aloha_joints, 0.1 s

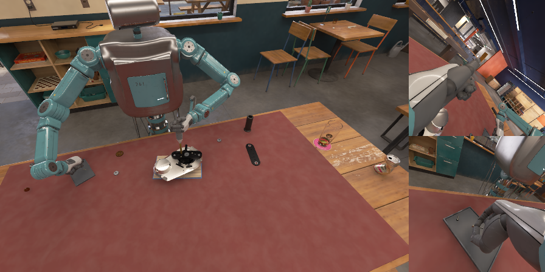R joints 50 46 -52 54 80 -109 -132, 371 -443 22, -18 -19 -97, -75 66 0, 0, tips 18 41 105, 19 54 107, 6 45 63. L joints 38 51 -62 116 48 7 93, 438 35 267, -9 -99 5, -100 8 -2, 0, tips 65 -95 79, 22 -36 70, 5 -34 67. Torso joints 313. Base. Camera 1103 17 850, -67 21 -71, 29 96 1
[0.667, 0.885, -1.087, 2.023, 0.838, 0.120, 1.632, 0.00, 0.065, -0.095, 0.079, 0.022, -0.036, 0.070, 0.005, -0.034, 0.067, 0.871, 0.805, -0.905, 0.940, 1.395, -1.906, -2.306, 0.00, 0.018, 0.041, 0.105, 0.019, 0.054, 0.107, 0.006, 0.045, 0.063, 0.313, 0.000, 0.000, 0.000]

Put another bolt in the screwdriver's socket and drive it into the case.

[0.667, 0.887, -1.092, 2.020, 0.840, 0.130, 1.637, 0.00, 0.064, -0.096, 0.079, 0.022, -0.038, 0.065, 0.005, -0.037, 0.060, 0.869, 0.816, -0.883, 0.967, 1.421, -1.918, -2.260, 0.00, 0.018, 0.044, 0.104, 0.020, 0.050, 0.105, 0.006, 0.045, 0.063, 0.313, 0.000, 0.000, 0.000]
